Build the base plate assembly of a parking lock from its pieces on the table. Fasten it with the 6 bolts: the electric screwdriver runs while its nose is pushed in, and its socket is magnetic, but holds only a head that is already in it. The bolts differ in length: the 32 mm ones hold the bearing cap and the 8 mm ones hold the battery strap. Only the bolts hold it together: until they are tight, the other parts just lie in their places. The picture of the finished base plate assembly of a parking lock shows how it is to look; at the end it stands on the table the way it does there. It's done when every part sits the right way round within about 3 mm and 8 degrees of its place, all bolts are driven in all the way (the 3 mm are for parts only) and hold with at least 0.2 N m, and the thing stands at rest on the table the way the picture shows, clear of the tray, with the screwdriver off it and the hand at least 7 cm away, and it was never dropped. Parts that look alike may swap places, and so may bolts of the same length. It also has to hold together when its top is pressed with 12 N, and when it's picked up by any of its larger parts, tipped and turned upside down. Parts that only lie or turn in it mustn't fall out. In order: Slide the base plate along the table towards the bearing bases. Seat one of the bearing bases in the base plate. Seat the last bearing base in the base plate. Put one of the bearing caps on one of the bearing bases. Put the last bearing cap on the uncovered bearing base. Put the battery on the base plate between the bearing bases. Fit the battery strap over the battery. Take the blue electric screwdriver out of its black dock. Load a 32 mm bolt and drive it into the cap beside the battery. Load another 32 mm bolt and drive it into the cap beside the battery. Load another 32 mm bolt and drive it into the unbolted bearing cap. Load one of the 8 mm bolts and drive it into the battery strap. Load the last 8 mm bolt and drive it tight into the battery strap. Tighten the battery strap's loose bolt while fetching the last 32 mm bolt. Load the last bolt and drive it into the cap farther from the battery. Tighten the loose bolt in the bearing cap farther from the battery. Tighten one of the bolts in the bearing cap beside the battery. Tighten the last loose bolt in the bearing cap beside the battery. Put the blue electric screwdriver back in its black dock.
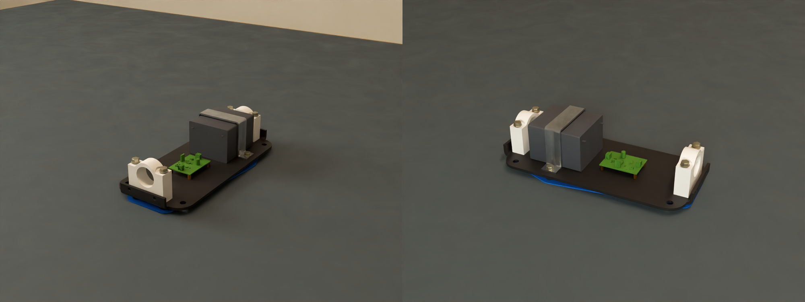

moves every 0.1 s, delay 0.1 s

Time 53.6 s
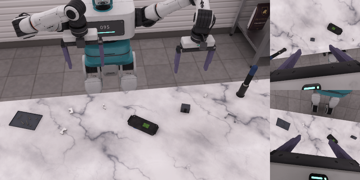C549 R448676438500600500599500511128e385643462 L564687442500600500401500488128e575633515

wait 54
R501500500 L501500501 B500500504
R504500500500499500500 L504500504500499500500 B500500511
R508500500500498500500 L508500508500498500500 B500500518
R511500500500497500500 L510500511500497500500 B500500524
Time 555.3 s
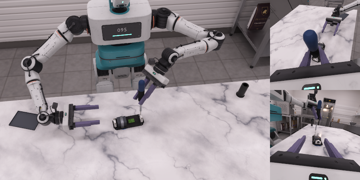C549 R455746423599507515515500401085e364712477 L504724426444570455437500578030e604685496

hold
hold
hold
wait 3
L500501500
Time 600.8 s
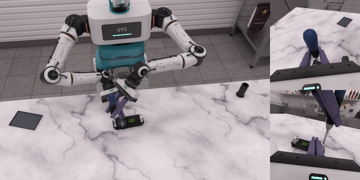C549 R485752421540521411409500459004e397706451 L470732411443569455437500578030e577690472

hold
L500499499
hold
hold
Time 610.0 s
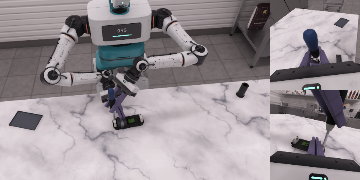C549 R485752421540521411409500459004e397706451 L469730418443568454437500578030e578690472

hold
hold
hold
hold
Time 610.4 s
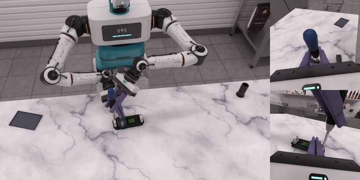C549 R485752421540521411409500459004e397706451 L469730418443568454437500578030e578690472

hold
hold
hold
hold
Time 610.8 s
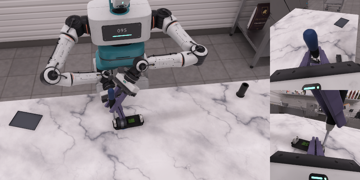C549 R485752421540521411409500459004e397706451 L469730418443568454437500578030e578690472

hold
hold
hold
hold
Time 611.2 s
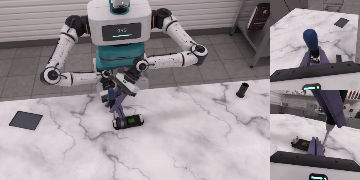C549 R485752421540521411409500459004e397706451 L469730418443568454437500578030e578690472

hold
hold
L500500500
L500503499
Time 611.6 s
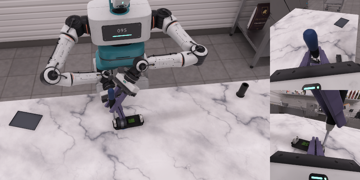C549 R485752421540521411409500459004e397706451 L469730418443568454437500578030e578690472

L500506499
L500506500
L500504500
L500506500
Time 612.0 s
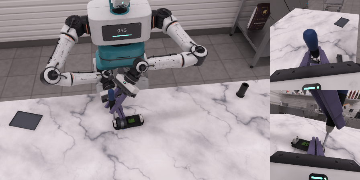C549 R485752421540521411409500459004e397706451 L469731418443568454437500578030e578691472

L500507500
L501506501
L501506501
hold
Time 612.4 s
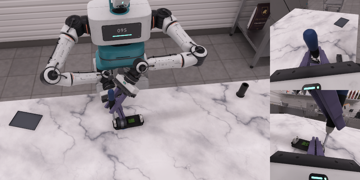C549 R485752421540521411409500459004e397706451 L468732418442568454437499578030e578691472

hold
L500505498
hold
hold
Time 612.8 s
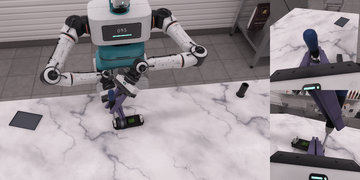C549 R485752421540521411409500459004e397706451 L469732418443568454437500578030e578691472

hold
hold
hold
hold
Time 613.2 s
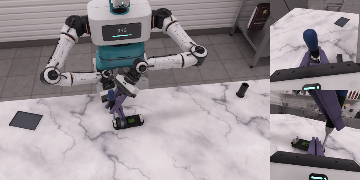C549 R485752421540521411409500459004e397706451 L469732418443568454437500578030e578691472

hold
L500505500
hold
hold
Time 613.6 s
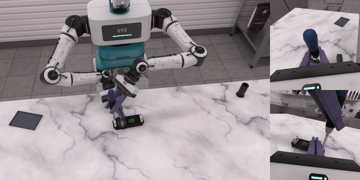C549 R485752421540521411409500459004e397706451 L469732418443568454437500578030e578691472

L500505499
hold
L500505500
hold
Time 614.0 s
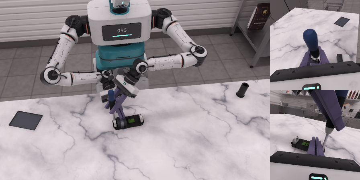C549 R485752421540521411409500459004e397706451 L469733418443568454437500578030e578691472

hold
hold
L500505500
hold
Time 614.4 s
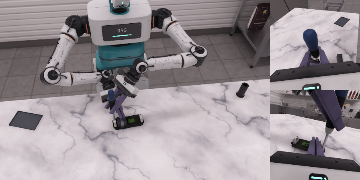C549 R485752421540521411409500459004e397706451 L469733418443568454437500578030e578691472

L500506500
hold
hold
hold
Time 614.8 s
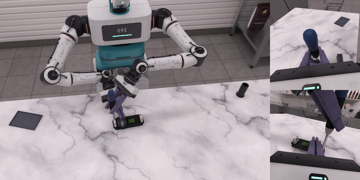C549 R485752421540521411409500459004e397706451 L469733418443568454437500578030e578692472

hold
L500505499
hold
L500505499
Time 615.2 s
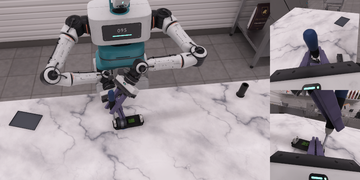C549 R485752421540521411409500459004e397706451 L469733418443568454437500578030e578692472

hold
L500506500
hold
hold
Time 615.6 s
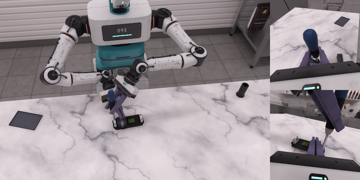C549 R485752421540521411409500459004e397706451 L469733418443568454437500578030e578692472

hold
hold
hold
hold
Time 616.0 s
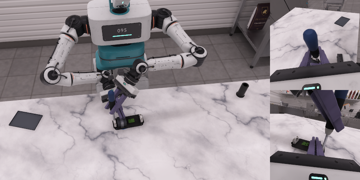C549 R485752421540521411409500459004e397706451 L469733418443568454437500578030e578692472

hold
hold
hold
hold
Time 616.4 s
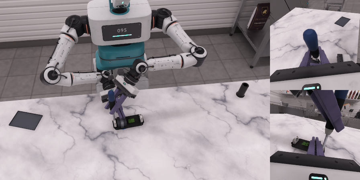C549 R485752421540521411409500459004e397706451 L469733418443568454437500577031e578692473

L500505500
hold
hold
hold
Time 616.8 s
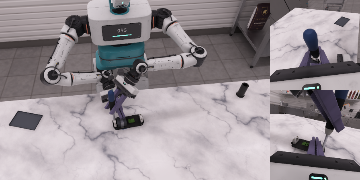C549 R485752421540521411409500459004e397706451 L469733418443568454437500578031e578692473

hold
hold
hold
hold
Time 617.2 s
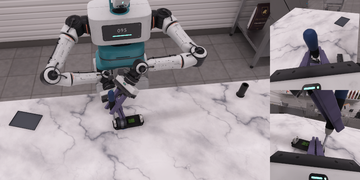C549 R485752421540521411409500459004e397706451 L469733418443568454437500578031e578692473

hold
hold
hold
hold
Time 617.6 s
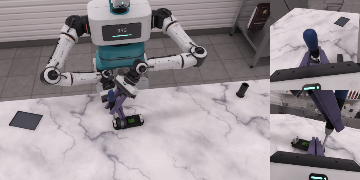C549 R485752421540521411409500459004e397706451 L469733418443568454437500578031e578692473

hold
hold
hold
hold
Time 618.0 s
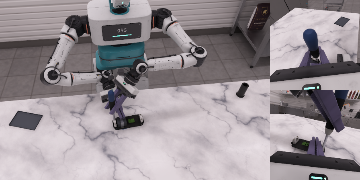C549 R485752421540521411409500459004e397706451 L469733418443568454437500578031e578692473

hold
hold
hold
hold
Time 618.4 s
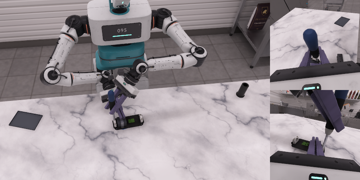C549 R485752421540521411409500459004e397706451 L469733418443568454437500578031e578692473

hold
hold
hold
hold
